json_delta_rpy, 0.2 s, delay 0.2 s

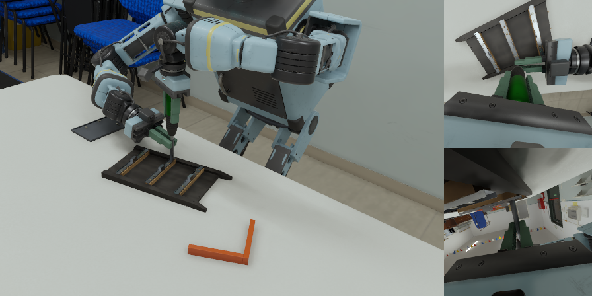R 449 23 836, -6 98 -21, -100 -5 2, 10. L 452 28 921, -1 0 -100, -33 -94 0, 31. Base. Camera 1242 784 1461, -70 -51 -50, -63 77 8

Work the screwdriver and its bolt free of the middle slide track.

{"right": {"position": {"x": 1.1, "y": -0.5, "z": 0.1}, "rotation": {"roll": 0.3, "pitch": 0.2, "yaw": 8.0}, "grip": 0.00}, "left": {"position": {"x": 0.6, "y": -0.7, "z": 1.0}, "grip": 0.00}}
